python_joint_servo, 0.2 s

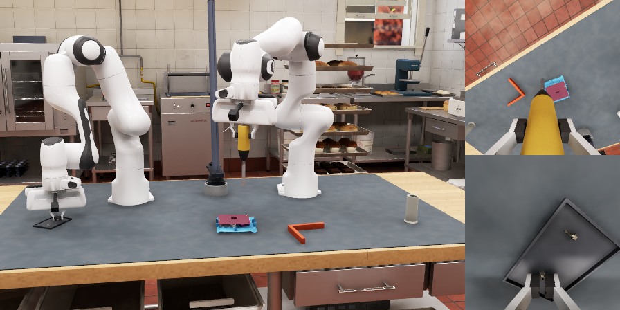R joints -65 19 5 159 -49 2 -18, 283 -612 17, -1 0 -100, 11 -99 0, 6. L joints 28 13 6 99 -2 66 4, 591 15 356, 4 -2 -100, -50 -87 0, 37. Camera 2123 -259 612, -97 15 -20, 15 99 0
right.servo_j([-1.130, 0.335, 0.084, 2.781, -0.855, 0.040, -0.309])
right.gripper.move(0.006)
left.servo_j([0.483, 0.221, 0.103, 1.730, -0.028, 1.148, 0.074])
left.gripper.move(0.037)

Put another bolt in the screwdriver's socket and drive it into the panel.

right.gripper.move(0.021)
left.servo_j([0.483, 0.220, 0.103, 1.728, -0.028, 1.151, 0.074])
left.gripper.move(0.027)
